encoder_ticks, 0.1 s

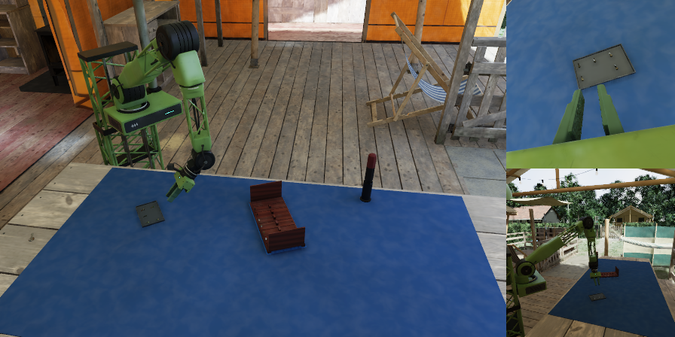R joints 3 55 121 -68 47 -5, 672 -196 77, -25 -66 -71, -93 36 -1, 24. Torso joints 727. Base. Camera 1899 -779 1097, -63 54 -56, 67 74 -3
2084,2676,3419,1271,2577,1989,24,727,0,0,2048

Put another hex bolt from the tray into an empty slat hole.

2095,2704,3480,1147,2625,2098,24,727,0,0,2048
